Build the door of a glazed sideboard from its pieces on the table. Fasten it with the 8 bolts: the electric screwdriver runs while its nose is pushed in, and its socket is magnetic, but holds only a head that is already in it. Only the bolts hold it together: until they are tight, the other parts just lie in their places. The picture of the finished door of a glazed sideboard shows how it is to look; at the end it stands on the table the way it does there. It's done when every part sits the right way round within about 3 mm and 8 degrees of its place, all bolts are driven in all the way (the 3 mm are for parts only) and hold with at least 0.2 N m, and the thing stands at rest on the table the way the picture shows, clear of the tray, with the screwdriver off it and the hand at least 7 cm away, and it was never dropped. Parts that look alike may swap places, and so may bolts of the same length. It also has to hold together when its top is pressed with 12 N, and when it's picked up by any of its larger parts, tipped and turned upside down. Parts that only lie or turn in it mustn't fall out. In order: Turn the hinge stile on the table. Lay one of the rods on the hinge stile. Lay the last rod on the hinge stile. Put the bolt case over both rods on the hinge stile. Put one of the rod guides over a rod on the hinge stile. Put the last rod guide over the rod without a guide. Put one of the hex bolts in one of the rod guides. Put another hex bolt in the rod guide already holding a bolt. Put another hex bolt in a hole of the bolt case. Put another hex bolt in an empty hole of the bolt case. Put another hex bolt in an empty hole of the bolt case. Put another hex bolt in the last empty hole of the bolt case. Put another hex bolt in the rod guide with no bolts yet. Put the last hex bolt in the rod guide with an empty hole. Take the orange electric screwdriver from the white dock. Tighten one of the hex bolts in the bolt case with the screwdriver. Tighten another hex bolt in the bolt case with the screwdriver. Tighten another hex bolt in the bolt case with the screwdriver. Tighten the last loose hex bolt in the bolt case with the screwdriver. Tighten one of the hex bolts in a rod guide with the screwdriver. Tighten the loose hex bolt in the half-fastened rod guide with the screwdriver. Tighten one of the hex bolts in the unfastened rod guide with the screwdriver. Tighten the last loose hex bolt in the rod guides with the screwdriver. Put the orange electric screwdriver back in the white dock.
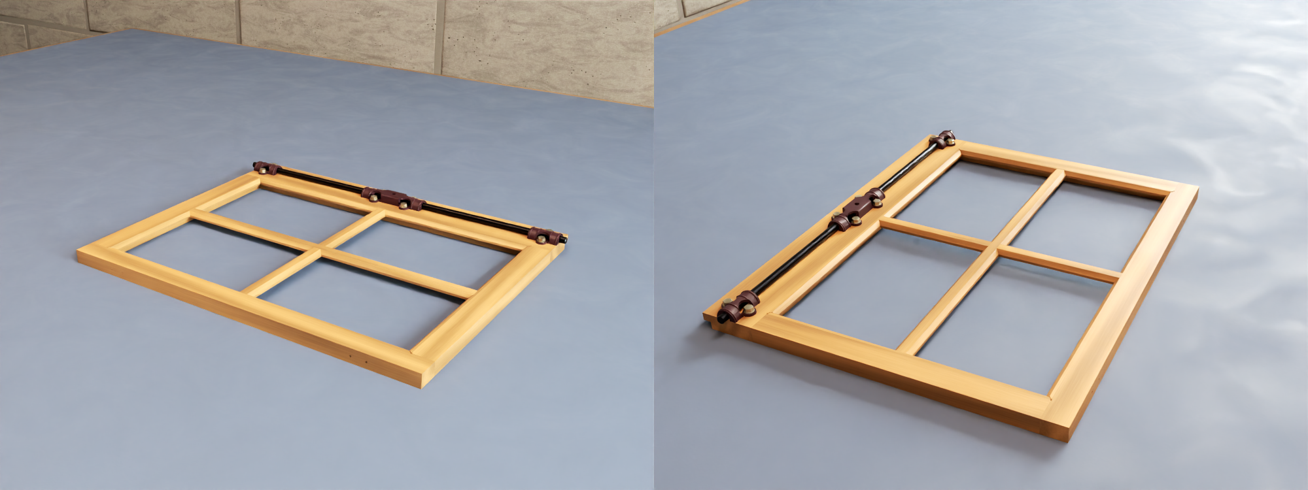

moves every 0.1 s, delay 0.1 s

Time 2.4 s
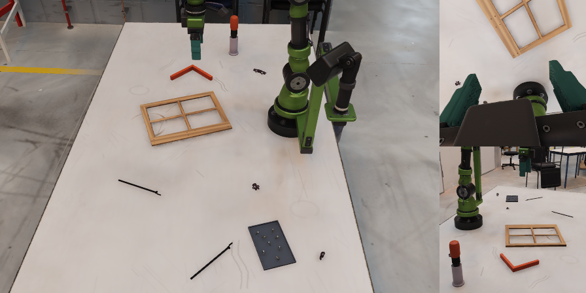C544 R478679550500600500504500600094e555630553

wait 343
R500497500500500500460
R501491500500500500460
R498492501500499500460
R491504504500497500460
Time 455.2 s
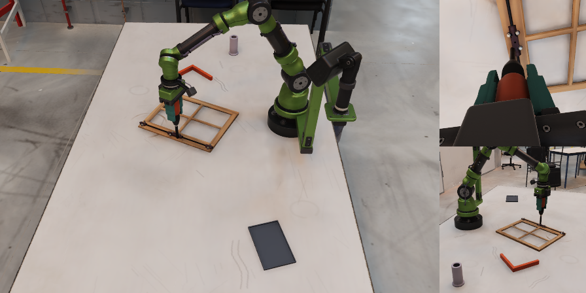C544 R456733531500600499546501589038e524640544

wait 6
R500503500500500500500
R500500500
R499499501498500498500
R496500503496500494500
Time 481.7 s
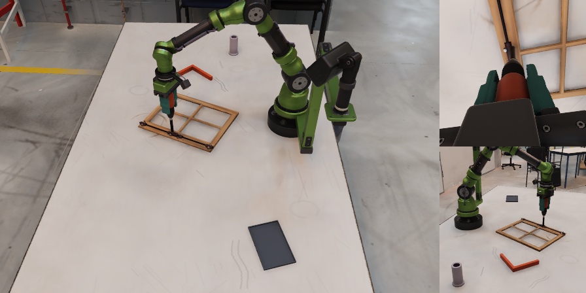C544 R451730538500600499546501589038e522641547

hold
hold
hold
hold
hold
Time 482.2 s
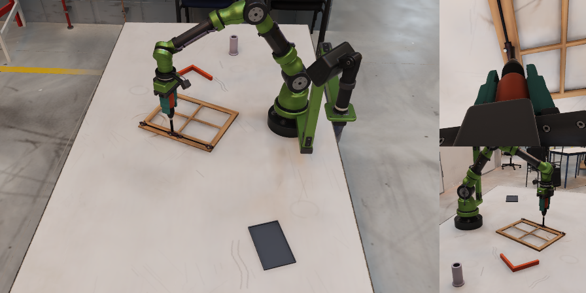C544 R451730538500600499546501589038e522641547

hold
hold
hold
hold
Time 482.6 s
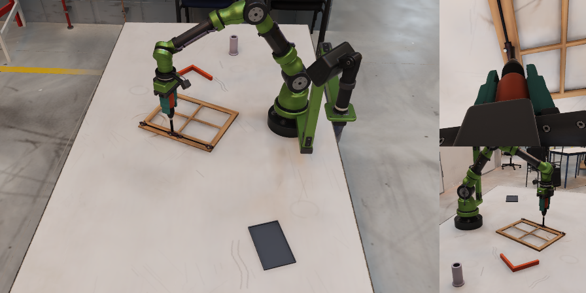C544 R451730538500600499546501589038e522641547

hold
R501500500
hold
R501500500
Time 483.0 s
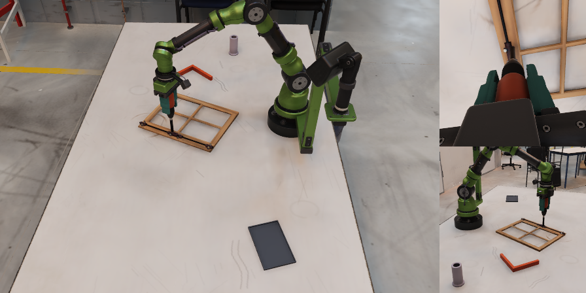C544 R451730538500600499546501589038e522641547

hold
hold
R500500500
R500501500
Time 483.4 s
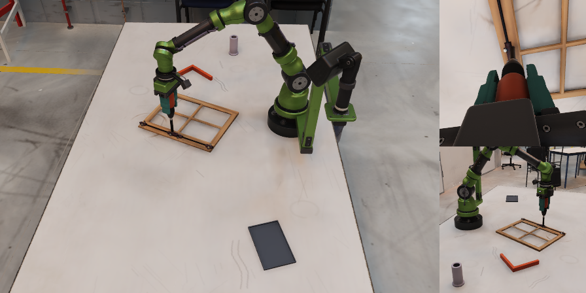C544 R451730538500600499546501589038e522641547

R500502500
hold
hold
hold
hold
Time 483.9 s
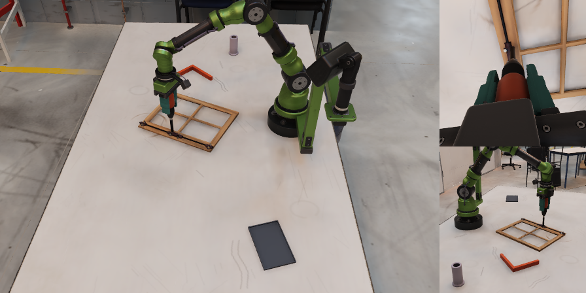C544 R451730538500600499546501589038e522641547

R501501500
R501500500
R501500500
hold
hold
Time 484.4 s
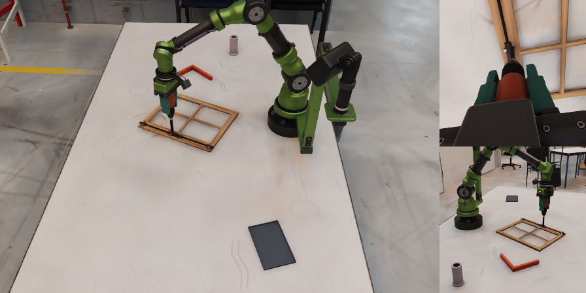C544 R451730538499600499546501589038e522641547

hold
R500500500
R500501500
hold
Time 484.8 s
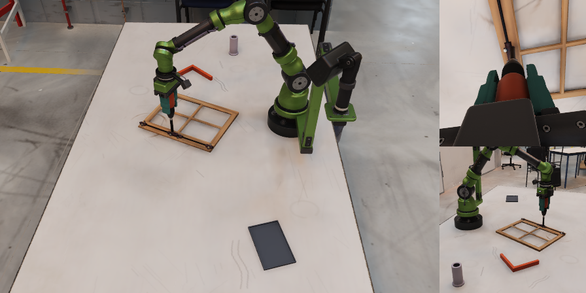C544 R451730538500600499546501589038e522641547

hold
hold
hold
hold
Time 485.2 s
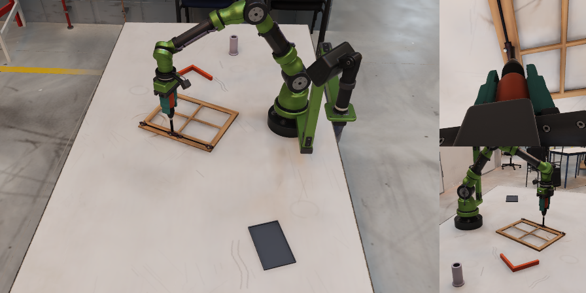C544 R451730538500600499546501589038e522641547

hold
R500500500
R500497500
R500494500
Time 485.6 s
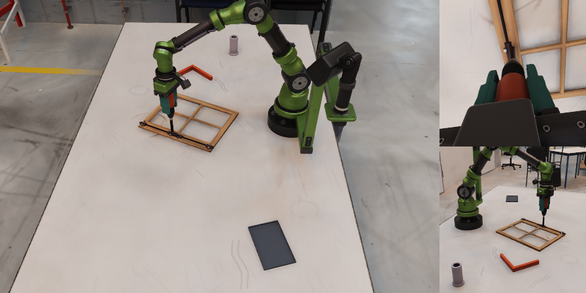C544 R451730538500600499546501589038e522641547

R499491500
R498490501
R498491503
R498493505
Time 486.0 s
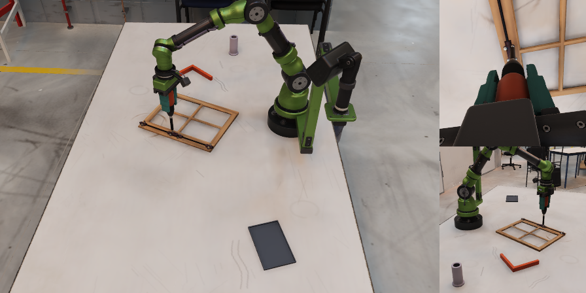C544 R451727538500600499546501589038e523641547

R497498506
R497501505
hold
hold
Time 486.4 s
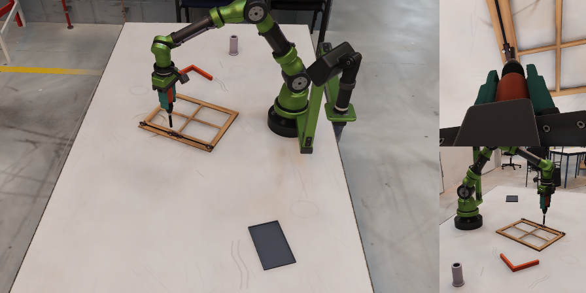C544 R450727540500600499546501589038e522641548

hold
hold
hold
hold
hold
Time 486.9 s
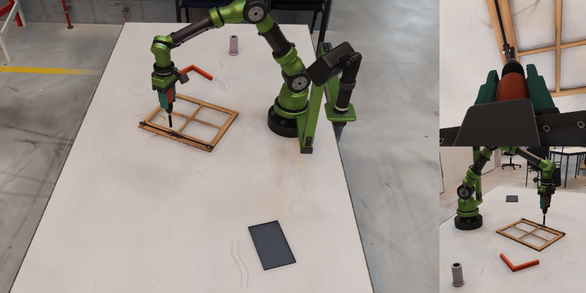C544 R450727540500600499546501589038e522641548

hold
hold
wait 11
R501500499
R502503496
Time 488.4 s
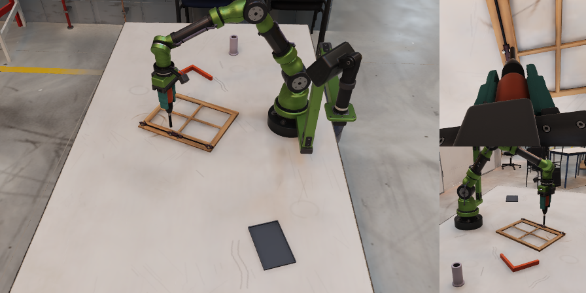C544 R450727540500600499546501589038e522641547

R503505494
R503506495
R502504497
R501502498
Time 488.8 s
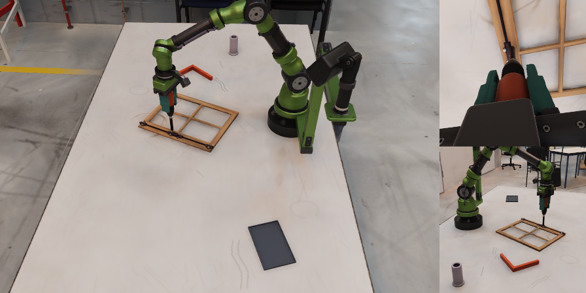C544 R451729538500600499546501589038e522641547

R500500499
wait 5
R500500500
R500501500
R500501500
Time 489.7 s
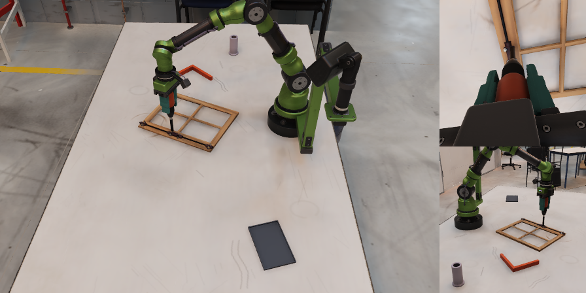C544 R451730538500600499546501589038e522641547

R500501500
R500501500
R500501500
R499501500
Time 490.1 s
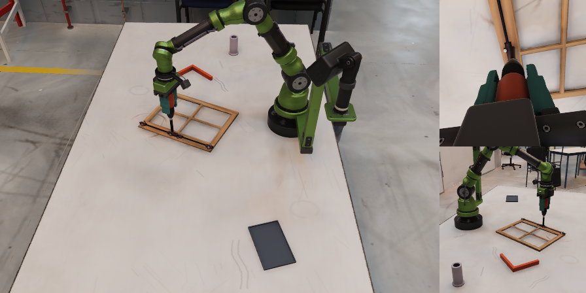C544 R451730538500600499546501589038e522641547

hold
R498501499
hold
R499501500
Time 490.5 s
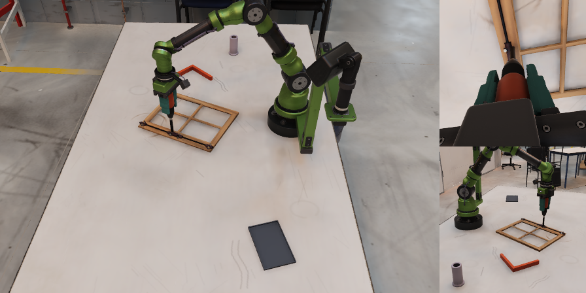C544 R451730538501600500546500589038e521642546

R500501501
R501501501
hold
R501501501
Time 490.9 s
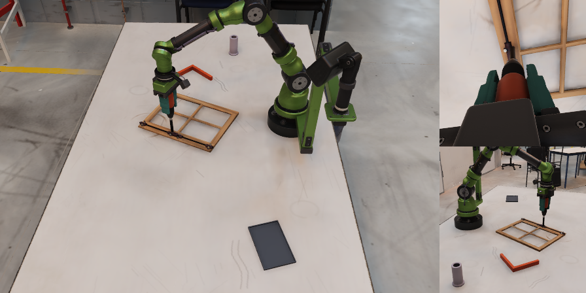C544 R451730538500600499546501589038e522641547

R501501501
hold
R501501501501500500500
hold
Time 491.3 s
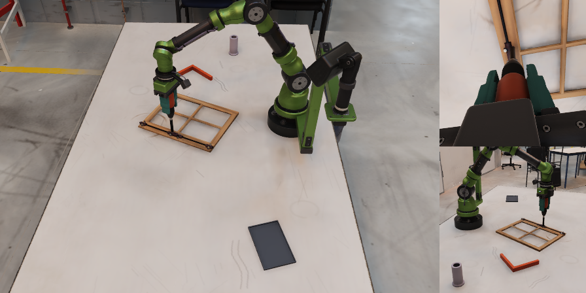C544 R451730538500600499546501589038e522641547

hold
R500500500
hold
hold
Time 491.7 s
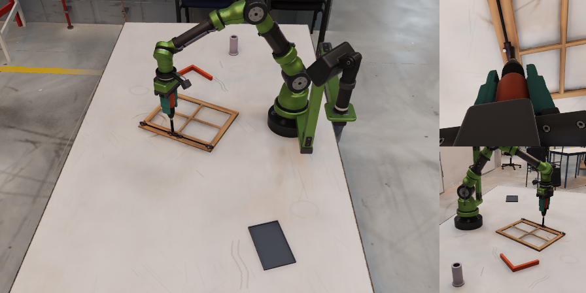C544 R451731538500600499546501589038e522641547

hold
hold
R500501501
R500502501
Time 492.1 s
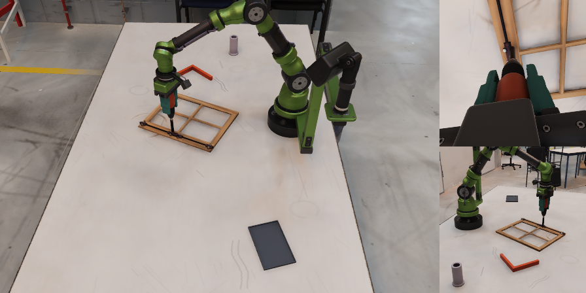C544 R451731538500600499546501589038e522641547

R500504500
R500505500
R500505500
R500506501
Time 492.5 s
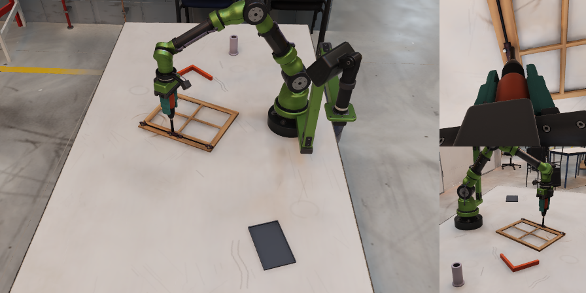C544 R451731538500600499546501589038e522641547

R500506501
hold
hold
hold
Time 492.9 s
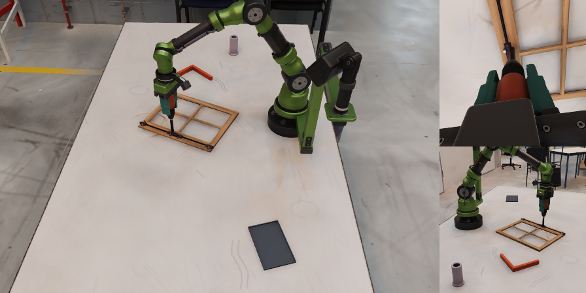C544 R451732538500600499546501589038e521641547

R500506500
hold
hold
hold
